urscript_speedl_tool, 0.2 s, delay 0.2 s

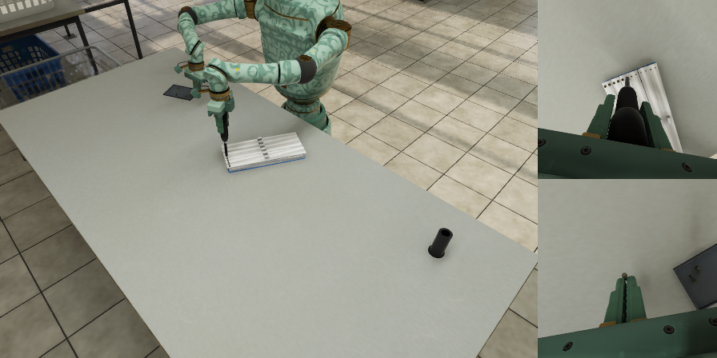R -327 897 1464, -8 99 -11, -75 2 66, 2. L -170 798 1090, 0 100 -1, 33 1 94, 34. Base. Camera 965, -1 70 72, 100 1 0

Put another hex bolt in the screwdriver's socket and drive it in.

speedl(in_tool([0.091, -0.090, 0.008, 0.38, 0.53, -1.18]), a=5) # right
rq_move(255) # right
speedl(in_tool([0.003, -0.002, 0.002, 0.00, 0.00, 0.00]), a=5) # left
rq_move(198) # left
set_base([0.000, 0.000, 0.00])
